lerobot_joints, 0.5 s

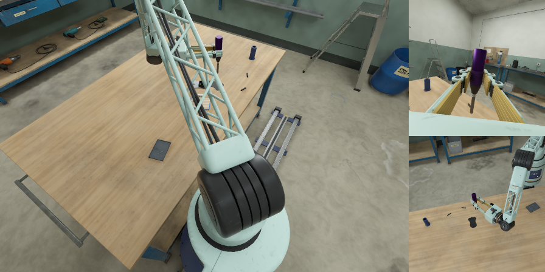R joints 35 65 87 -72 100 -26, 467 -689 278, -82 -57 2, -57 82 0, 36. Torso joints 166. Base. Camera 19 149 825, 31 -49 -82, -84 -54 0
{"j1.pos": 34.7, "j2.pos": 65.1, "j3.pos": 87.0, "j4.pos": -72.5, "j5.pos": 100.2, "j6.pos": -26.3, "grip.pos": 20, "t1.pos": 166.0, "forward.pos": 0.0, "left.pos": 0.0, "turn_left.pos": 0.0}

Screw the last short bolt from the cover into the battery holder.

{"j1.pos": 36.9, "j2.pos": 71.6, "j3.pos": 84.4, "j4.pos": -78.6, "j5.pos": 96.1, "j6.pos": -23.6, "grip.pos": 14, "t1.pos": 166.1, "forward.pos": 0.1, "left.pos": -0.1, "turn_left.pos": 0.0}
